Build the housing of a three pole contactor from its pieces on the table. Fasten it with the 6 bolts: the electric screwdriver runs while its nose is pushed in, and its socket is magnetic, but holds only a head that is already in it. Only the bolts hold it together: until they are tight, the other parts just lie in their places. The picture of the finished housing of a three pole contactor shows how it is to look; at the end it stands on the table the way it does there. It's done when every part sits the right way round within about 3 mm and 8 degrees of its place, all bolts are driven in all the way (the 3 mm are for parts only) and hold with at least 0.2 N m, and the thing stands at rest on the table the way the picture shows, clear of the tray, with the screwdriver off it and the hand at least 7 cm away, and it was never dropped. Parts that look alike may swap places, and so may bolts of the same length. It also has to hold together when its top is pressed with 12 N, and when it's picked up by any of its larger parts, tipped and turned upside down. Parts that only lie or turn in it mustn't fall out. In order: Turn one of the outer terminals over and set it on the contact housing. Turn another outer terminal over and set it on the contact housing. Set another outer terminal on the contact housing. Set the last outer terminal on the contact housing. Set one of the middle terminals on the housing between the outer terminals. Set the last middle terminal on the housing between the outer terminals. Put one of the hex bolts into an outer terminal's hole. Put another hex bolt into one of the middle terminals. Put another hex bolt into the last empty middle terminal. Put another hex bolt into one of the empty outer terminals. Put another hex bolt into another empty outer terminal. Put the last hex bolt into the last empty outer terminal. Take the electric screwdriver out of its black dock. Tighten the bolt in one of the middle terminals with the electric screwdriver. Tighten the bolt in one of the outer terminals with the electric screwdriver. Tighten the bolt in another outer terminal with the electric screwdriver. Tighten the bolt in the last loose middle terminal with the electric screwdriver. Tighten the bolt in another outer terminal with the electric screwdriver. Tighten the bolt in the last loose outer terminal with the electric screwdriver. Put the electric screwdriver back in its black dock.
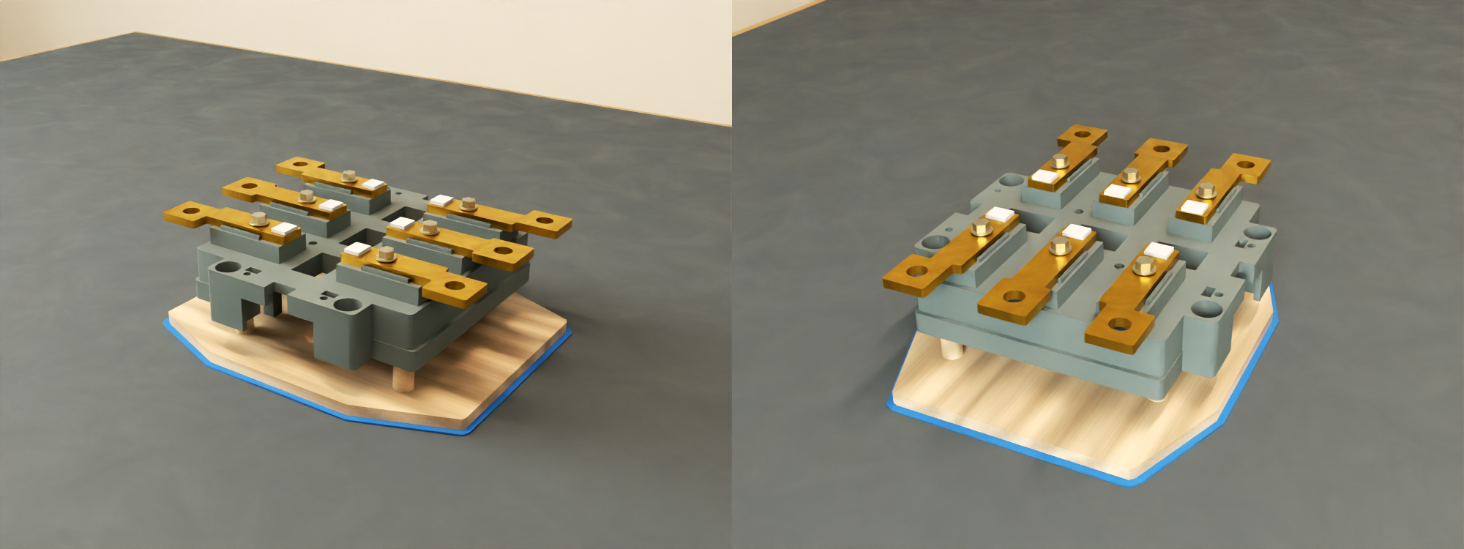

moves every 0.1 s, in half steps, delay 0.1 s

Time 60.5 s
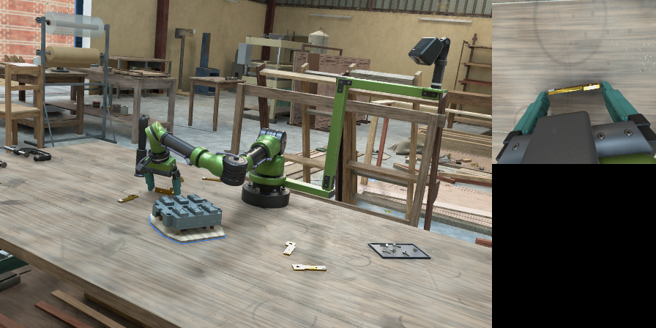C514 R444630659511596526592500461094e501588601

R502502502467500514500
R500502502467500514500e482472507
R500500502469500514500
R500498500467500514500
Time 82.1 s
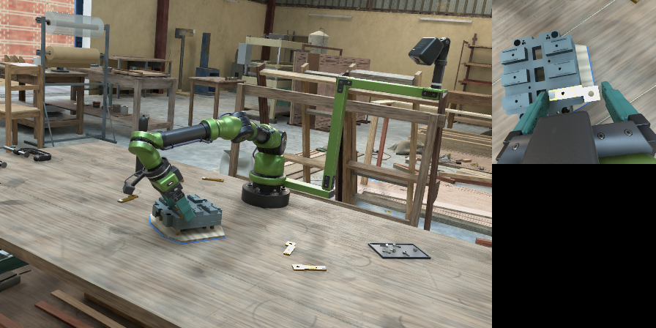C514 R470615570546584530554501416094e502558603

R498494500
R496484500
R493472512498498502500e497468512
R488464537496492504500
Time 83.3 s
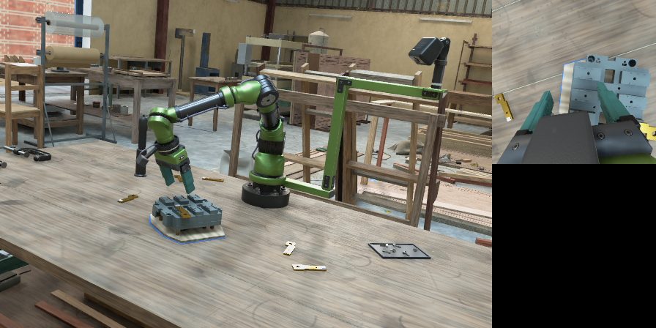C514 R463608611524592532579500439075e518529613

R488506605492474506496
R484506605492474506500
R484506601492476506496
R484504599492476506500
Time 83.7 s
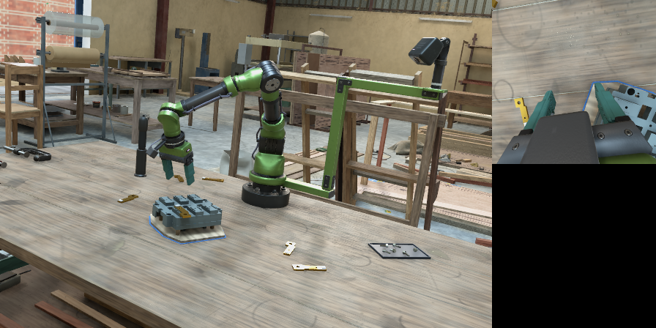C514 R460610631516594529588500453067e520522620

R484504599490474505496
R484506601490474505500
R484508601490476503496
R484508601490476503500
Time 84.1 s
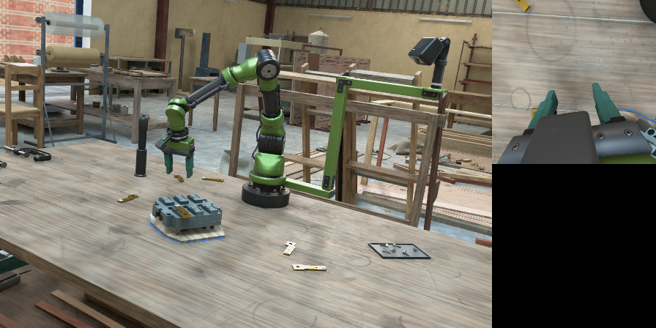C514 R457611653507597524596500471059e518513632

R486508599490476503496
R486508599490476501500
R486510599490476501496
R488510597490476501500
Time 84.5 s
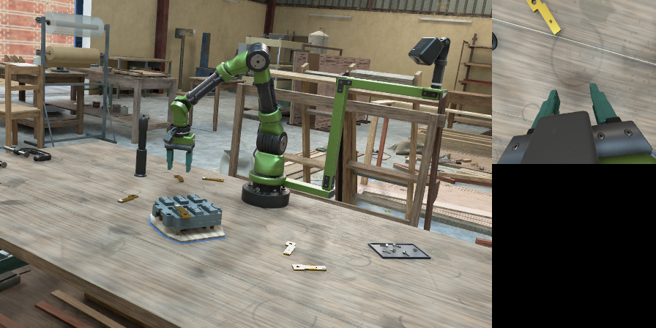C514 R453613675502599516599500489051e511509645

R490508598490476501496
R488508599490474501500
R488508599490474499496
R488508599490476499500
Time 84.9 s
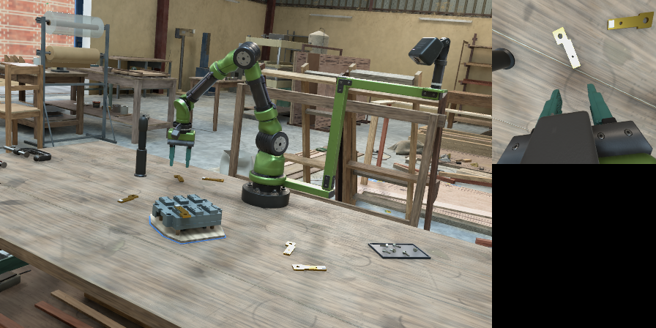C514 R451615697499600508600501508043e503508657

R489514592490478499497
R494526578492480498500
R497532554494486500500
R499530526
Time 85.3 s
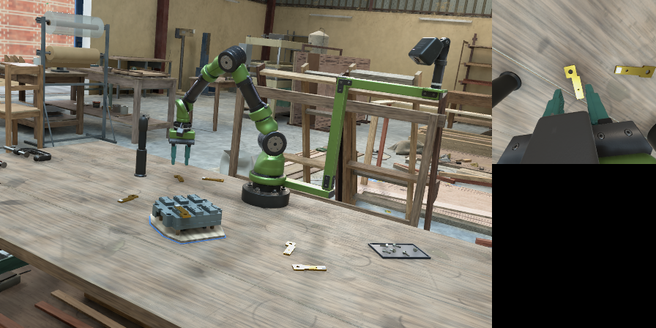C514 R449620716500600500597500524040e489514670

R500522508500498500500
hold
hold
hold
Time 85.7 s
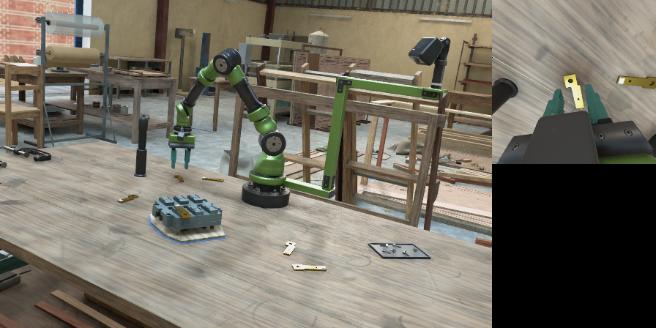C514 R449623717500600500597500525040e487516671

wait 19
R500502500
R496510504
R494522508
R491532512
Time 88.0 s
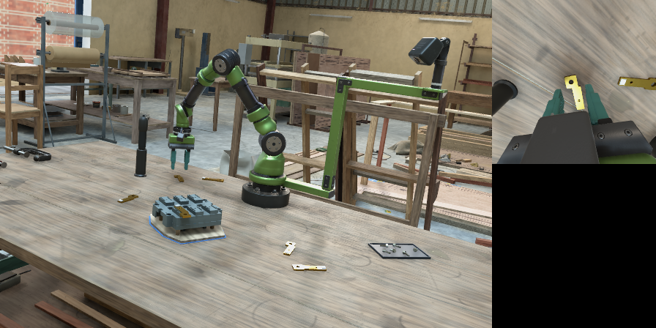C514 R448625718500600500597500525040e486516671

R491540512500498500500e467526508
R494534506
R498522502e482516495
R500510500
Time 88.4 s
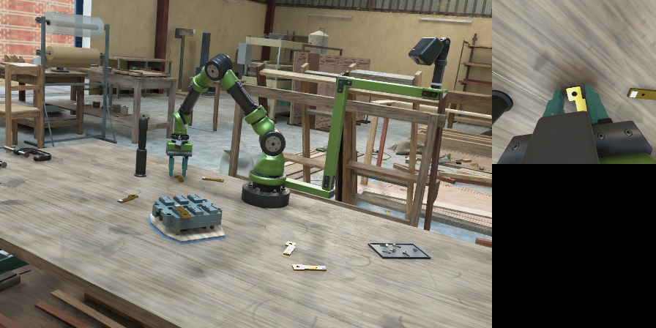C514 R447632720500600500597500526040e480521673

R500504498
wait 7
R500500500500500500460
hold
hold
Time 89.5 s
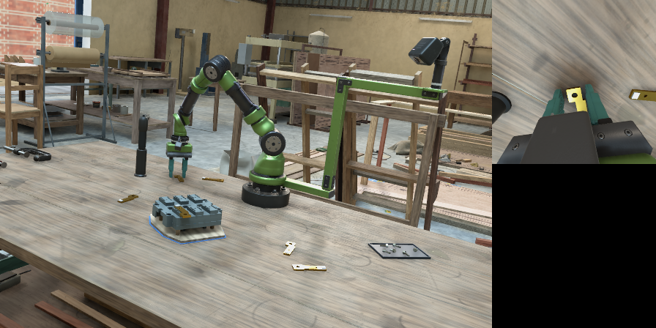C514 R447633719500600500597500526035e479522672

hold
hold
hold
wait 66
R500490500
